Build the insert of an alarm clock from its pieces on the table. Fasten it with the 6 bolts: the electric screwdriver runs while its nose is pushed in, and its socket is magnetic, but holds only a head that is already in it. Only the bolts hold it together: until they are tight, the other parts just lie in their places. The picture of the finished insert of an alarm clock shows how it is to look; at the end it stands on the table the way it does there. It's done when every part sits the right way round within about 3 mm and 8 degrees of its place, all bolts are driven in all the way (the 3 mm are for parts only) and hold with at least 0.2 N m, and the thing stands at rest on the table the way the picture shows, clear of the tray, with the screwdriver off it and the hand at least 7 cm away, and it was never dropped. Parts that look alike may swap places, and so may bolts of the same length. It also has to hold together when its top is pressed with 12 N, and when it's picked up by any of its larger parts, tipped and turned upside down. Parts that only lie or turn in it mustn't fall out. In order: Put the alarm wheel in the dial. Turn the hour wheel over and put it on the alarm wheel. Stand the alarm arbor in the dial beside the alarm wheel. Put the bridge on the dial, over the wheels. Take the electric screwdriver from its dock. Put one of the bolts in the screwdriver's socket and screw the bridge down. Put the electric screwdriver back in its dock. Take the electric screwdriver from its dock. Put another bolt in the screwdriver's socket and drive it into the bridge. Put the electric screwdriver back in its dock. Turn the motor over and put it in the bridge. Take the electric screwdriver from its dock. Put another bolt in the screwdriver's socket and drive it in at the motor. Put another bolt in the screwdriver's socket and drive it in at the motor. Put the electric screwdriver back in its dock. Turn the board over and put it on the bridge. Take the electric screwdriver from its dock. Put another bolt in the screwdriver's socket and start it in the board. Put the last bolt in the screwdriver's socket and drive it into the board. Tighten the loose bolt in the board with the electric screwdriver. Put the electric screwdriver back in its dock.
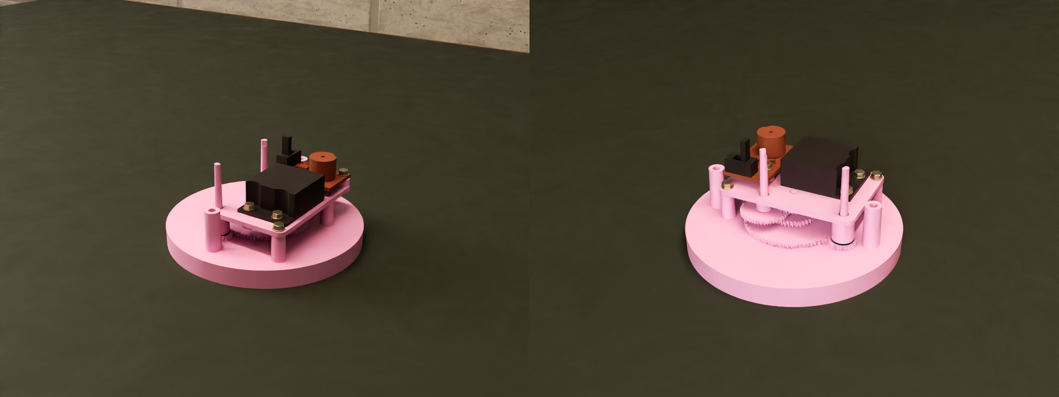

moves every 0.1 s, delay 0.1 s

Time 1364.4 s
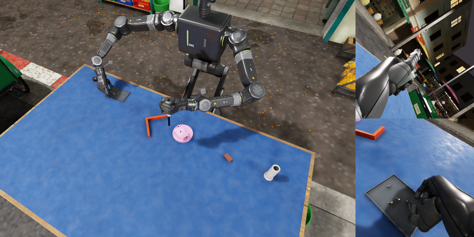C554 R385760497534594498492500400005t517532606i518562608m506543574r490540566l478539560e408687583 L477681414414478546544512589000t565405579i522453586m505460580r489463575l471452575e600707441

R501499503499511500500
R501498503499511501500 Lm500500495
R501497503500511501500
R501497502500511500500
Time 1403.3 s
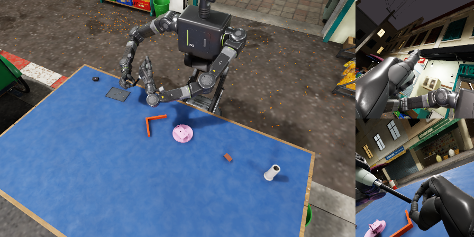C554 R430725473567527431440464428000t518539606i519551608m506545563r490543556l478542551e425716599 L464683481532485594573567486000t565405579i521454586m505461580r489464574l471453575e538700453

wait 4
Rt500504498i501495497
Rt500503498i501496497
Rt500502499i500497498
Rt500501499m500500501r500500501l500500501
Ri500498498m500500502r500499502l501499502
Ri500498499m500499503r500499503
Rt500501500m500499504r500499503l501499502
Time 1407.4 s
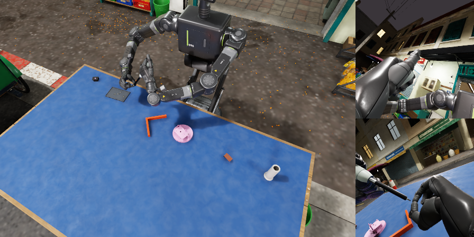C554 R431725472567527431440464428000t518539606i519551607m507543569r490541562l479540556e425716599 L465681481532485594573567486000t565405579i521454585m505461580r489465574l471453575e540698451

hold
hold
hold
hold
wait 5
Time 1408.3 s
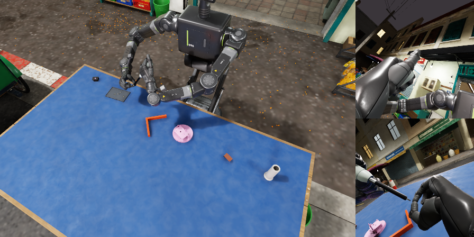C554 R431725472567527431440464428000t518539606i519551607m507543569r490541562l479540556e425716599 L465681481532485594573567486000t565405579i521454585m505461580r489465574l471453575e540698451

hold
hold
Lr500500496
hold
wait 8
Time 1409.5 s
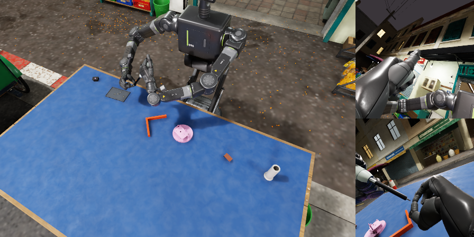C554 R431725472567527431440464428000t518539606i519551607m507543569r490541562l479540556e425716599 L465681481532485594573567486000t565405579i521454585m505461580r489465574l471453575e540698451

hold
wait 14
Li500501496
hold
hold
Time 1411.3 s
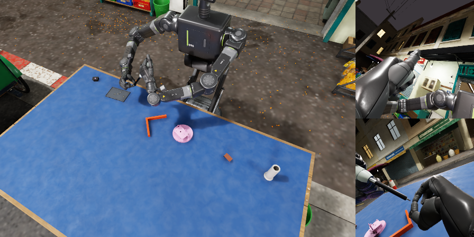C554 R431725472567527431440464428000t518539606i519551607m507543569r490541562l479540556e425716599 L465681481532485594573567486000t565405579i521454585m505461579r489465574l471453575e540698451

Lm500500495
hold
hold
hold
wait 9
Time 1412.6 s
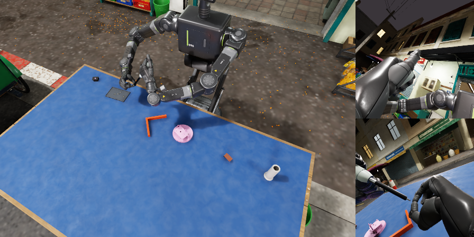C554 R431725472567527431440464428000t518539606i519551607m507543569r490541562l479540556e425716599 L465681481532485594573567486000t565405579i521455585m505461579r489465574l471453575e540698451

hold
R501499501
R500498501e502502501 L503497501
R499498502 L504496501
R497497504 L506493501
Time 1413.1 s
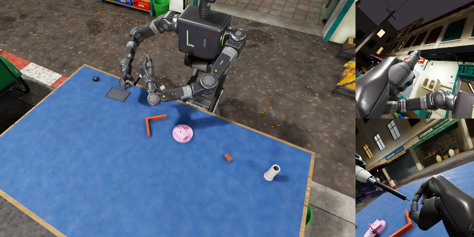C554 R430725473567527431440464428000t518539606i519551607m507543569r490541562l479540556e425717599 L466680481532485594573567486000t565405579i521455585m505461579r489465574l471453575e541698450

R495497507e504501505 L507491501
R493497509 L509489501
R493497509e506503506 L509490501
L506494501
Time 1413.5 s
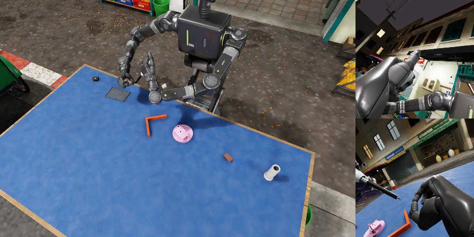C554 R427724476567527431440464428000t518539606i519551607m507543569r490541562l479540556e427717601 L468677481532485594573567486000t565405579i521455585m505461579r489465574l471453575e544697448

R500498502
hold
hold
hold
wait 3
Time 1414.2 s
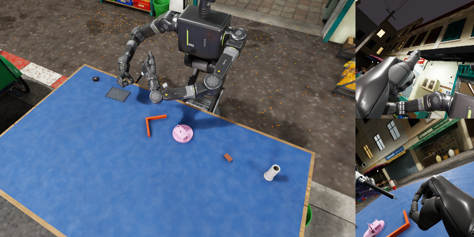C554 R427724476567527431440464428000t518539606i519551607m507543569r490541562l479540556e427717602 L469677481532485594573567486000t565405579i521455585m505461579r489465574l471453575e544697447

hold
hold
Lr500500496
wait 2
B500501500
B499503500
B499503500
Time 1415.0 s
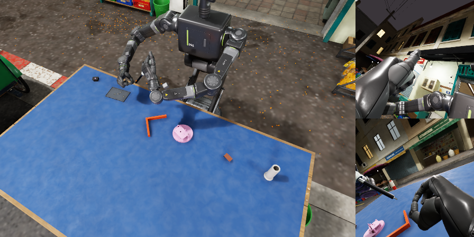C554 R427724476567527431440464428000t518539606i519551607m507543569r490541562l479540556e428717602 L469677481532485594573567486000t565405579i521455585m505461579r489465574l471453575e545697447

B499504500
B498504500
B498505500
Li500501495 B498506500
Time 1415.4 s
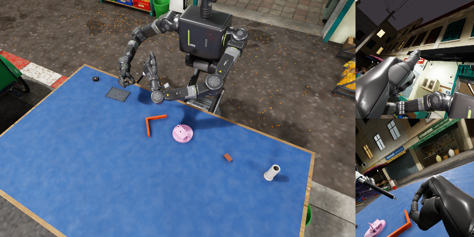C554 R429724476567527431440464428000t518539606i519551607m507543569r490541562l479540556e430717601 L471677480532485594573567486000t565405579i521455585m505461579r489465574l471453575e547697447

B498506500
B498507500
B498507500
B497508500
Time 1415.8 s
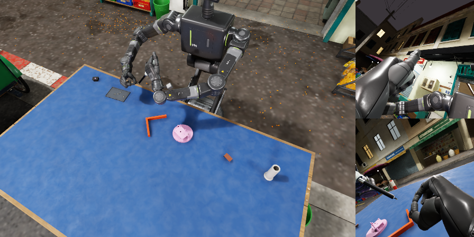C554 R432724475567527431440464428000t518539606i519551607m507543569r490541562l479540556e433717601 L474677480532485594573567486000t565405579i521455585m505461579r489465574l471453575e550697446

B497508500
B497509500
Lm500500495 B497509500
B497509499
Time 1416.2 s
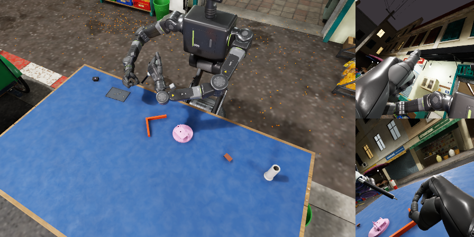C554 R436724475567527431440464428000t518539606i519551607m507543569r490541562l479540556e437717600 L478677479532485594573567486000t565405579i521455585m505461579r489465574l471453575e554697446

B497510499
Ll500501499 B497510500
B497510500
B497510500
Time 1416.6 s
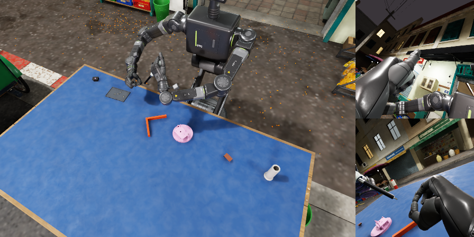C554 R441724474567527431440464428000t518539606i519551607m507543569r490541562l479540556e441717599 L483677478532485594573567486000t565405579i521455585m505461579r489465574l471454575e558697445

Lr500500496l500501498 B497510500
B496510500
B496510500
Li500501496m500500495 B497510500
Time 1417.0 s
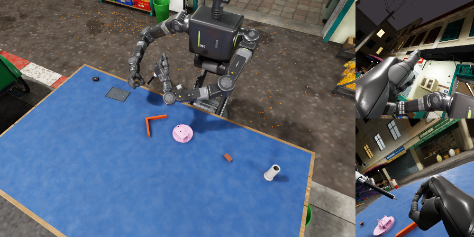C554 R445724473567527431440464428000t518539606i519551607m507543569r490541562l479540556e446717599 L487677478532485594573567486000t565405579i521455585m505461579r489465573l471454574e563697444

Lr500500496 B497510500
B497510500
Li500501495 B497509500
Lm500500494 B497509500
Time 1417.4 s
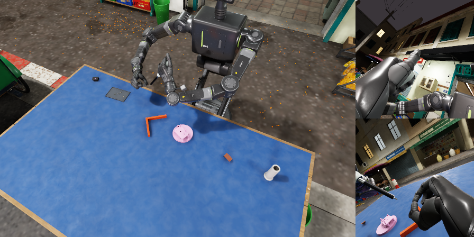C554 R450724472567527431440464428000t518539606i519551607m507543569r490541562l479540556e450717598 L492677477532485594573567486000t565405579i521455585m505462579r489466573l471454574e567697443

B497508500
B497508500
Lr500500496 B498508500
B498507500
